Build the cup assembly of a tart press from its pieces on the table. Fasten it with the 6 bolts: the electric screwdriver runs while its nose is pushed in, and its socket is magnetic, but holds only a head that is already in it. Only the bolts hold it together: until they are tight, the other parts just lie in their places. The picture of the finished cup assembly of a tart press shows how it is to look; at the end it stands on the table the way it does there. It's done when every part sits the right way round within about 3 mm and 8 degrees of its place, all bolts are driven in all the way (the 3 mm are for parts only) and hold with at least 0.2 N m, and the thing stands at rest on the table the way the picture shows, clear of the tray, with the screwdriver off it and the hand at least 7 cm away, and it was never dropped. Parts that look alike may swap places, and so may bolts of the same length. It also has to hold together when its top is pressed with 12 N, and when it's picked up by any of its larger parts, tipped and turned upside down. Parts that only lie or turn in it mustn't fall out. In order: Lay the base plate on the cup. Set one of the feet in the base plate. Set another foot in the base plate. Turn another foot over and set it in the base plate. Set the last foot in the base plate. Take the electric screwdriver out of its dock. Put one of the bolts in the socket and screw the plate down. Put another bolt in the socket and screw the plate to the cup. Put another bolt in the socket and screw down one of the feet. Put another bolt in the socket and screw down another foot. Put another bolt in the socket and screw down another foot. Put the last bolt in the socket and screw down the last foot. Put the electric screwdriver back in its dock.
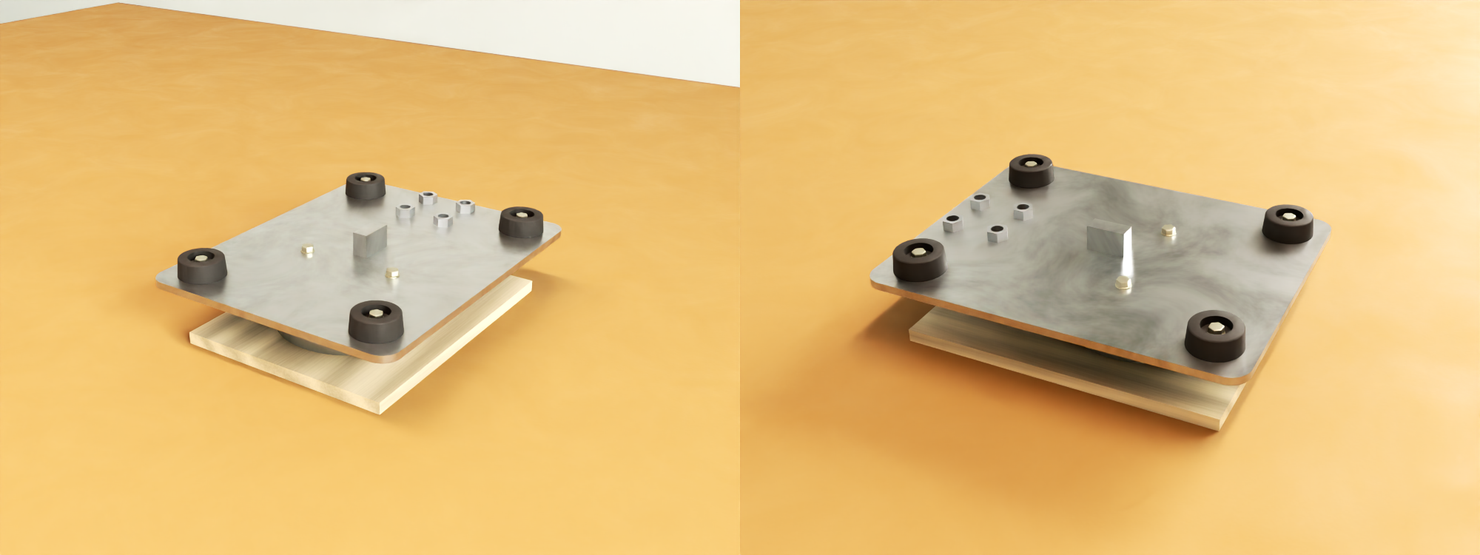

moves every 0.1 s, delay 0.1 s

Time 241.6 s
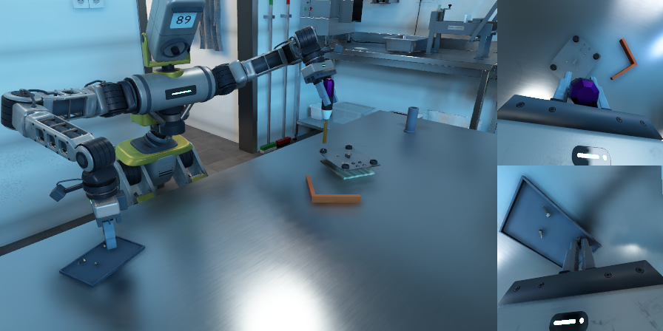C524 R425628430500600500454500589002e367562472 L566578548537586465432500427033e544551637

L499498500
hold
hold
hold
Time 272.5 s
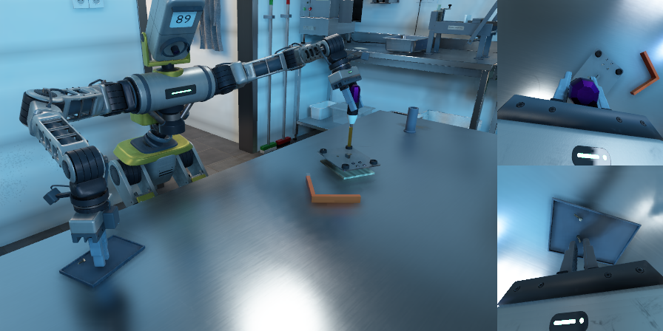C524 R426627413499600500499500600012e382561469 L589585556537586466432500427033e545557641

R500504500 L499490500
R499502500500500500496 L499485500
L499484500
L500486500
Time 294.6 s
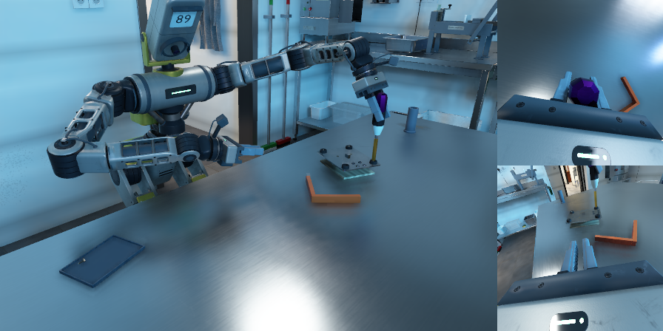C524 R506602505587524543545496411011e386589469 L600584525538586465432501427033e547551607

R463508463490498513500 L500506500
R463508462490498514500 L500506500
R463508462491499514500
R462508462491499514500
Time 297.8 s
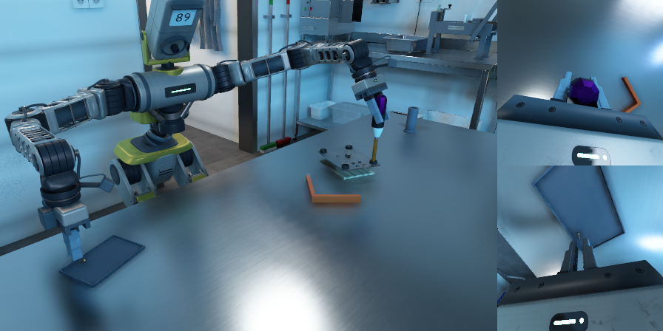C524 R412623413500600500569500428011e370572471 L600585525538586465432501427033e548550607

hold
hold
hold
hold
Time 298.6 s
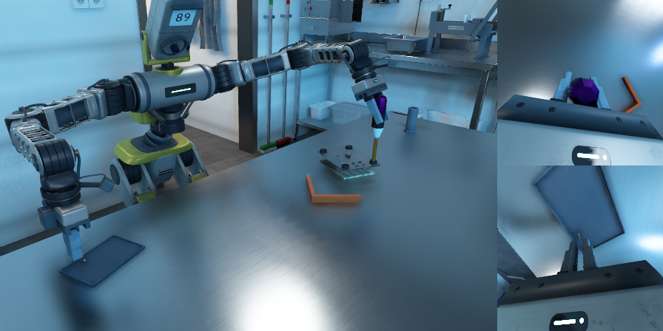C524 R412623413500600500569500428011e370572471 L600586525538586465432501427033e548551608

hold
hold
hold
hold
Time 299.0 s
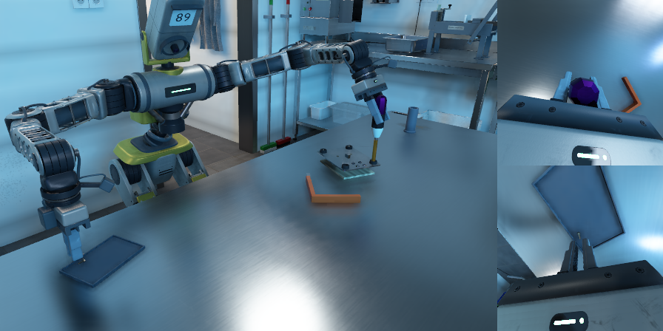C524 R412623413500600500569500428011e370572471 L600586525538586465432501427033e548551608

hold
L500506499
hold
hold
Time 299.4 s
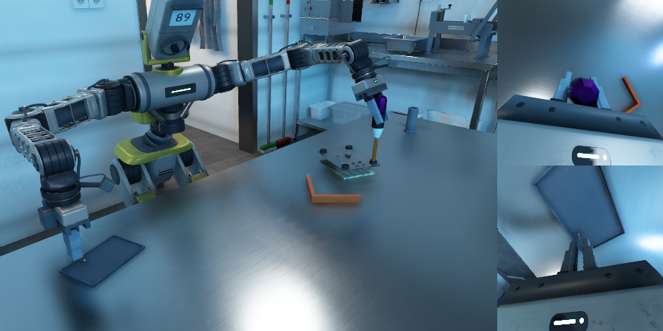C524 R412623413500600500569500428011e370572471 L600586525538586465432501427033e548551607

hold
hold
hold
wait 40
R501501501 L500505500
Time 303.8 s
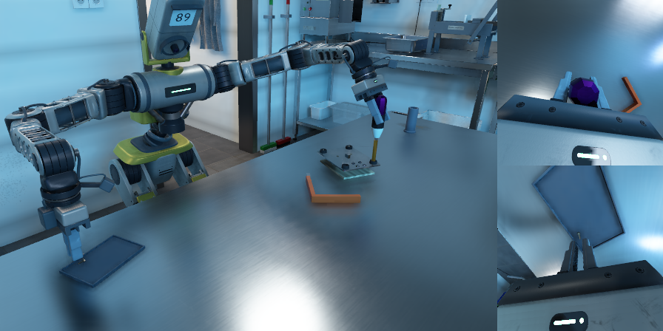C524 R412623413500600500569500428011e370572471 L600586525538586465432501427033e548551607

R503504502 L500502500
R504507503 L500500500
R504508503 L500499500
R502508503 L500497499
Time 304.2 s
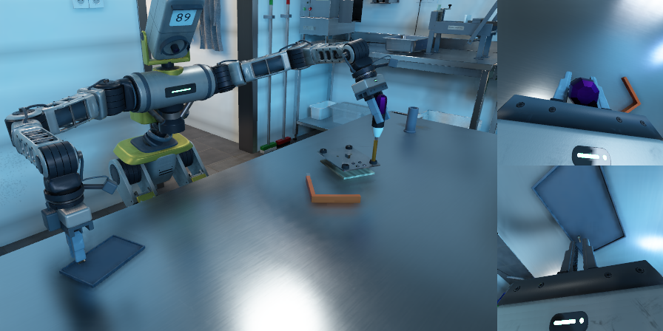C524 R414625414500600500569500428011e369573471 L600585525538586465432501427033e548550607

R501507502 L500495499
R500505501 L500490500
R500502500 L499482500
L499479500
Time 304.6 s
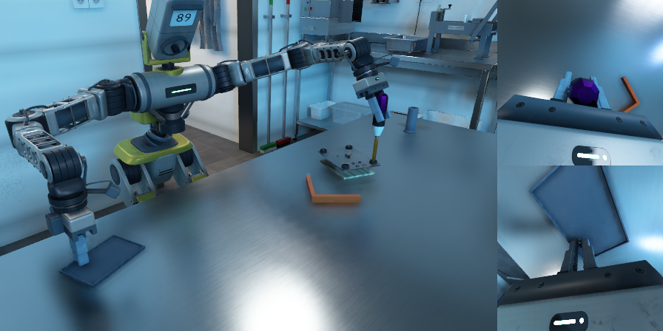C524 R414627415500600500569500428011e369574471 L600581525537586466432500427033e547549606

L499487500
L500494500
hold
hold
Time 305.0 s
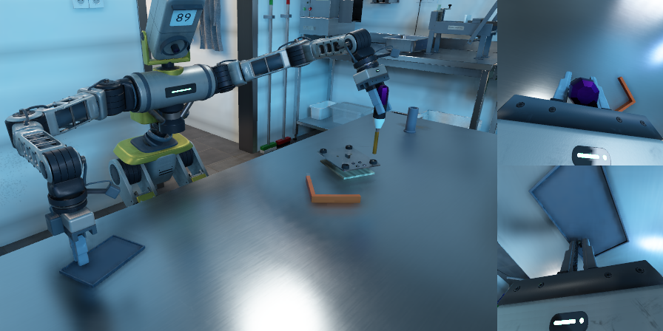C524 R414627415500600500569500428011e369574471 L600578524537586466432501427033e546548605

R500500500500500500496
hold
hold
hold
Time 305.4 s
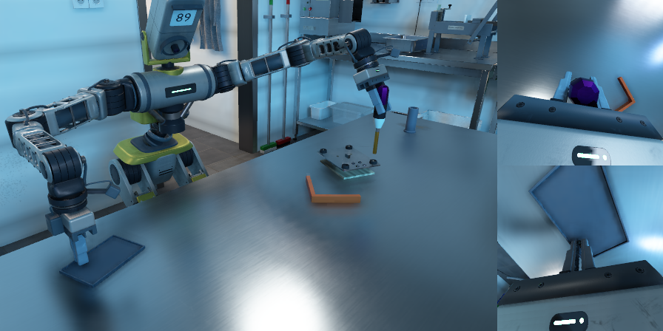C524 R414627415500600500569500428006e369574471 L600578524537586466432501427033e546548605

hold
R502500499
R505500497
R507500496
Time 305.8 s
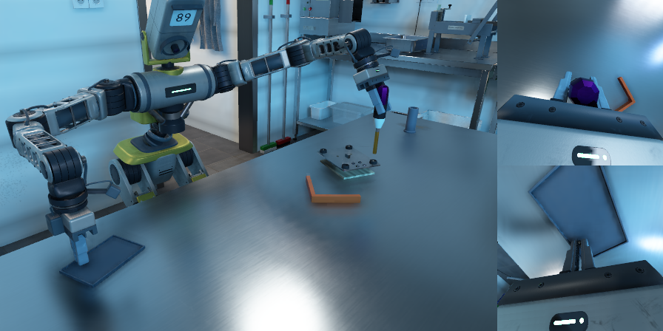C524 R415627414500600500569500428006e370574470 L600578524537586466432501427033e546548605

R507500496
R505500497
hold
hold
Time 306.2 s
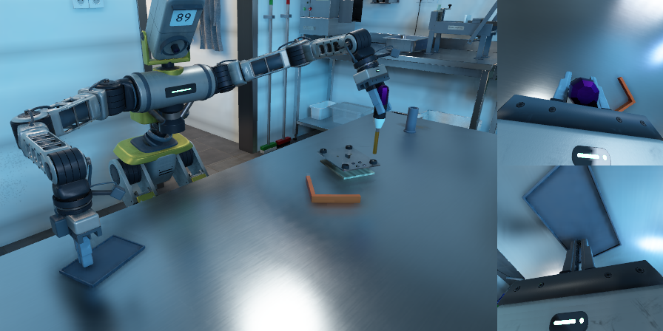C524 R417627413500600500569500428006e373574470 L601578524537586466432501427033e546548605

R500499500499500500506
hold
hold
R499498500
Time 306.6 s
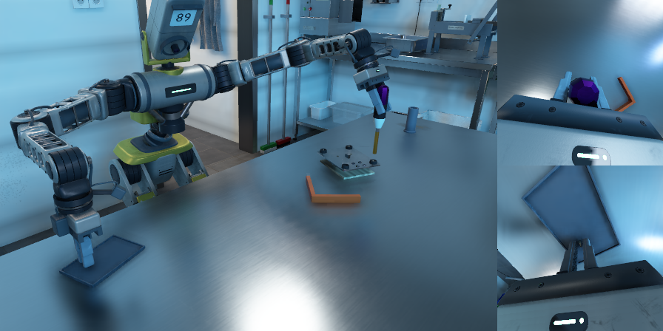C524 R417627413500600499569500428012e373574470 L600578524537586466432501427033e546548605

R499496499
R498492498
R497489497
R496491497
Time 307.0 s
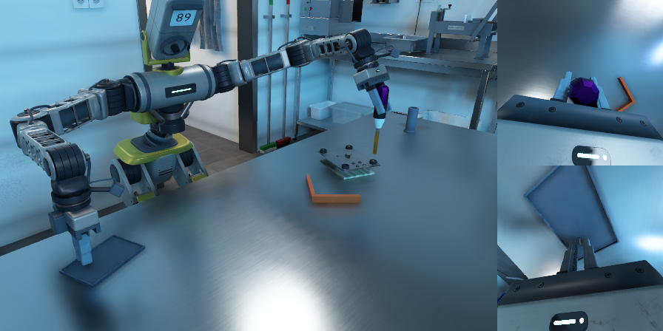C524 R417624412500600499569500428012e373573470 L601578524537586466432501427033e546548605

R497496498
R499499499
hold
hold
hold
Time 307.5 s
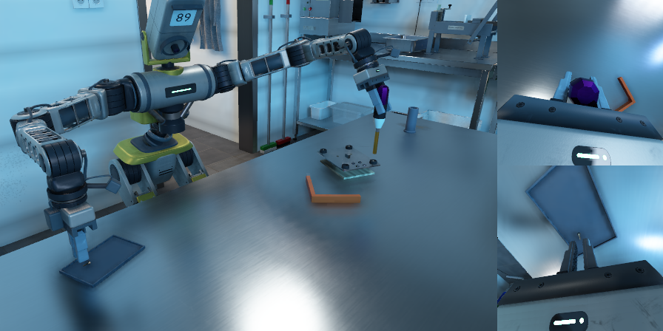C524 R416623412500600500569500428012e373573470 L600578524537586466432501427033e546548605

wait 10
R500503500500501500500
R500506500500502500500
R500510500500503500500
R500511500
R499509500
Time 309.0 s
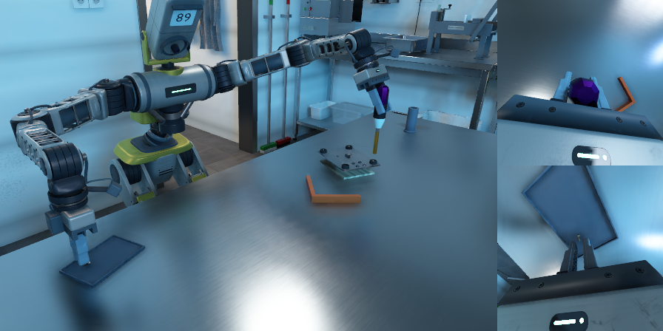C524 R416626411500600500567500426012e373574470 L600578524537586466432501427033e546548605

R499506500500501500500
R499504500
hold
R500501500
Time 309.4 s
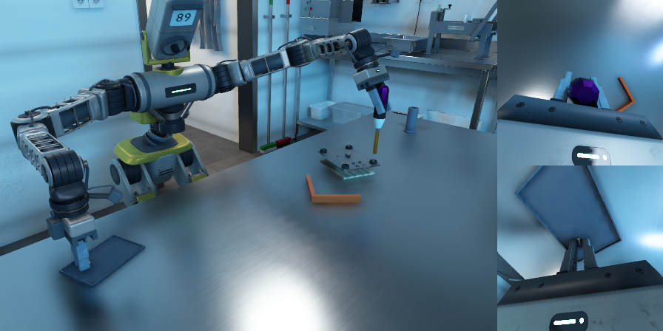C524 R416628411499600500566500425012e373574470 L600578524537586466432501427033e546548605

R500500500500500500496
hold
hold
hold
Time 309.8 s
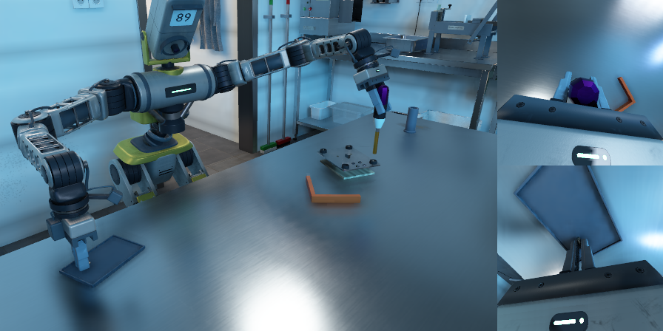C524 R416628411499600500566500425006e373574470 L600578524537586466432501427033e546548605

R500500500500500500494
hold
hold
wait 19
R500499501 L497497500500499500500
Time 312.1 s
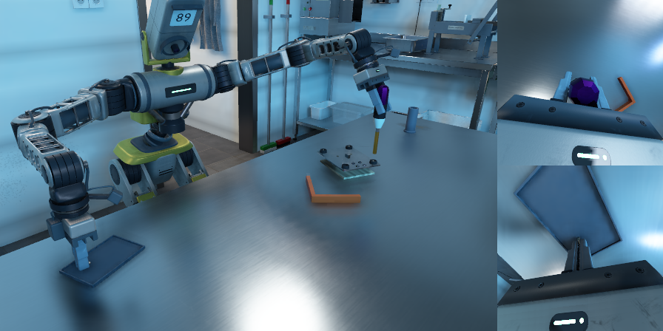C524 R416628411499600500566500425002e373574470 L600578524537586466432501427033e546548605

R501495501 L493495500
R503491504501500499500 L486491498500498500500
R509486510503500497500 L476489496500497500500
R516484517504500495500 L466486494500495500500
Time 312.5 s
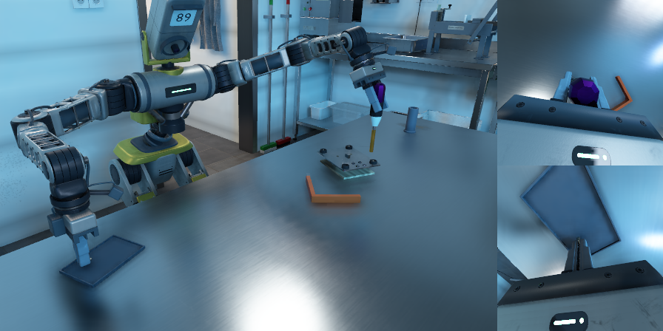C524 R418625413501600502566500425002e373573470 L595575523538586467434500425033e546546606

R525485525506500493500 L458485494500493500500
R533487533509500490500 L452485493500492501500
R538490538511499489500 L450485492501492501500
R539492540511500488500 L449485492501492501500
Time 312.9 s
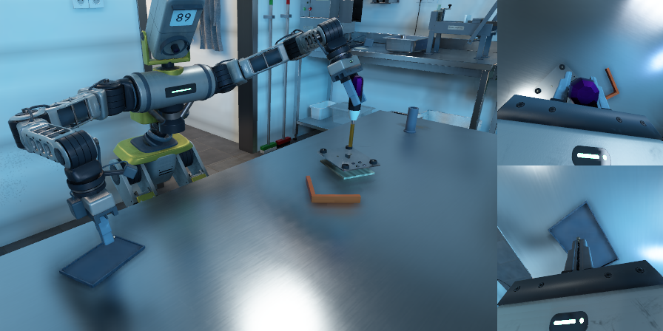C524 R431619426514598513566500425002e372573470 L576569520542586471443500418033e543540605

R540493541511500487500 L449486492500491500500e488480488
R540493541511500487500 L449487492500491500500
R540493540512500487500 L449487492500491500500
R541493541512500487500 L449487492500492500500
